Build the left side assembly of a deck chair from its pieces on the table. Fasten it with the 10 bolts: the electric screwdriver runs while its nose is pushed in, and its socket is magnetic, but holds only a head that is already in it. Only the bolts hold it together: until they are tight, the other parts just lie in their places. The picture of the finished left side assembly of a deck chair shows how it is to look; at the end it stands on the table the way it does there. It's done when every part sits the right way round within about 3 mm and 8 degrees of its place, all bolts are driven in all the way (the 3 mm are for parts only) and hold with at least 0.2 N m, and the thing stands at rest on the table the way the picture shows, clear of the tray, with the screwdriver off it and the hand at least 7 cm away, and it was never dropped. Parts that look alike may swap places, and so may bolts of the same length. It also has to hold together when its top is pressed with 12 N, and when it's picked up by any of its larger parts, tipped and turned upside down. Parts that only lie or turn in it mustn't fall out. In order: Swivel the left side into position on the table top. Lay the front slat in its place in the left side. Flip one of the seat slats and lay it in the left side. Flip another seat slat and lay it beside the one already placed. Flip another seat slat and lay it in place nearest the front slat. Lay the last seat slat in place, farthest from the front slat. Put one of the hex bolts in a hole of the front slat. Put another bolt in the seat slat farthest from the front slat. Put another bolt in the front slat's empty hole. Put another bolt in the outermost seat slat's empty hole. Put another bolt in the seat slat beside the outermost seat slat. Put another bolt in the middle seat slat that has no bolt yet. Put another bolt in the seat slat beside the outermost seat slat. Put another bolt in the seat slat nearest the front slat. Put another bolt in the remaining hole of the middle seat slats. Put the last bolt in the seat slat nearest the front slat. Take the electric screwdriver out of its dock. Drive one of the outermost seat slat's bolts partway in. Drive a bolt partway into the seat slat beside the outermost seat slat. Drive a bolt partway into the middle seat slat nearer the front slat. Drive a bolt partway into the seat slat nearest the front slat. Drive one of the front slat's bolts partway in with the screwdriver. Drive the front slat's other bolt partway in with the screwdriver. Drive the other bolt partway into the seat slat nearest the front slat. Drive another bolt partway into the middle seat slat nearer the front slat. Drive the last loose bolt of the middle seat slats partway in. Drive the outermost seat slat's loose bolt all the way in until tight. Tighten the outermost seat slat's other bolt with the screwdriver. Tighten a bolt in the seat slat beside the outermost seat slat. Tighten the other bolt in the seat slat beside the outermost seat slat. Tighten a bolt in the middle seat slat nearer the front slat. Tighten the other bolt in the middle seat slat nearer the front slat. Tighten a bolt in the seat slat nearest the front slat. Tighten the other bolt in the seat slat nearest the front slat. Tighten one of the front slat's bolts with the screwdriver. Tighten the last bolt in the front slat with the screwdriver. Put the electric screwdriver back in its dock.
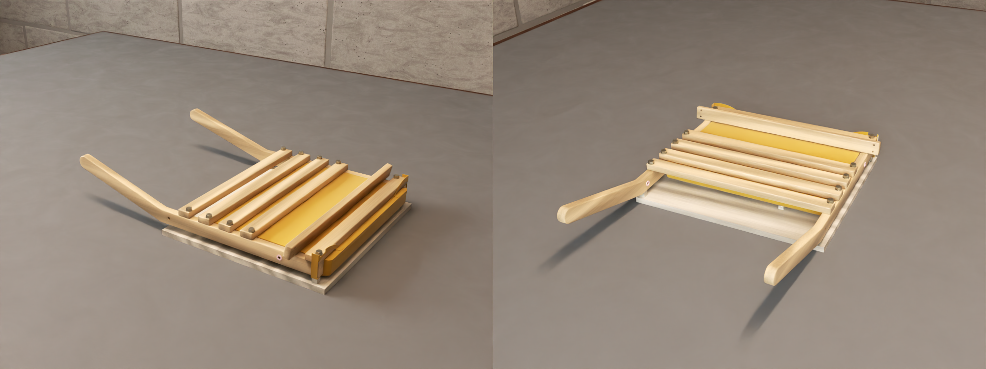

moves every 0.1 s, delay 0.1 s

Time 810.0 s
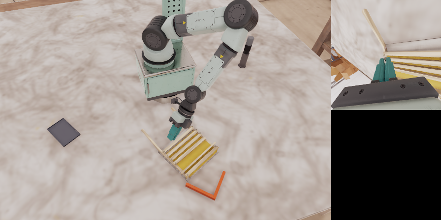C552 R507729387458581459564558550006e568617445

R521500504505486510500
R520500504505486510500
R520500504506486511500
R518500505506487511500
